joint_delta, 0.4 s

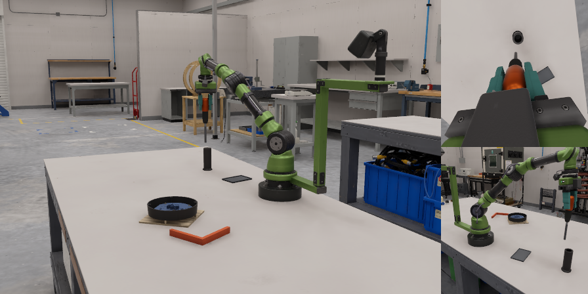R joints 55 41 -51 47 -9 115 -26, 107 -521 311, -3 -15 -99, -98 22 0, 35. Camera 933 1552 513, -39 -90 -17, -92 40 0

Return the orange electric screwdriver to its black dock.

R563575459412564527482465
